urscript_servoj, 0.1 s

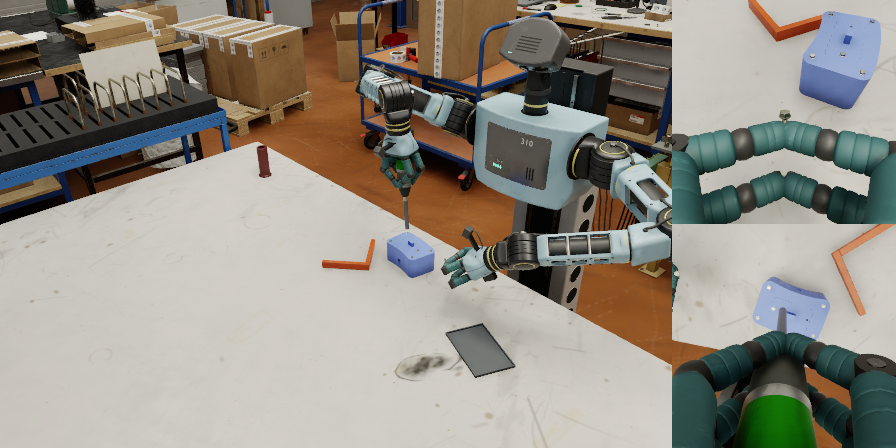R joints 122 37 -97 98 -58 97 -37, 425 -111 265, -5 7 -100, 17 -98 -7, 0, tips 20 -4 125, 19 6 126, -19 9 128, -19 -15 130. L joints 81 64 -97 118 -62 31 -137, 442 59 88, 16 -81 -56, -98 -21 1, 0, tips 19 4 108, 19 -4 108, -19 -5 109, -19 6 108. Torso joints 575. Base. Camera 1352 833 929, -52 -69 -51, -78 63 -6
servoj([2.1376, 0.6433, -1.6926, 1.7182, -1.0192, 1.6870, -0.6474]) # right
rq_move(255) # right
set_thumb([0.020, -0.004, 0.125]) # right
set_index([0.019, 0.006, 0.126]) # right
set_middle([-0.019, 0.009, 0.128]) # right
set_ring([-0.019, -0.015, 0.130]) # right
servoj([1.4148, 1.1129, -1.6932, 2.0657, -1.0767, 0.5333, -2.3954]) # left
rq_move(255) # left
set_thumb([0.019, 0.004, 0.108]) # left
set_index([0.019, -0.004, 0.108]) # left
set_middle([-0.019, -0.005, 0.109]) # left
set_ring([-0.019, 0.006, 0.108]) # left
set_torso([0.575])
set_base([0.000, 0.000, 0.0000])

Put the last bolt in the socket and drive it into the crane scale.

servoj([2.1004, 0.5771, -1.6616, 1.6520, -0.9969, 1.6264, -0.6381]) # right
set_thumb([0.018, 0.010, 0.117]) # right
set_index([0.019, -0.022, 0.107]) # right
set_middle([-0.019, -0.022, 0.105]) # right
set_ring([-0.019, 0.022, 0.104]) # right
servoj([1.2624, 1.0527, -1.6019, 2.0366, -0.9313, 0.4377, -2.6048]) # left
set_thumb([0.019, 0.002, 0.106]) # left
set_index([0.019, -0.001, 0.107]) # left
set_middle([-0.019, -0.001, 0.105]) # left
set_ring([-0.019, 0.001, 0.106]) # left
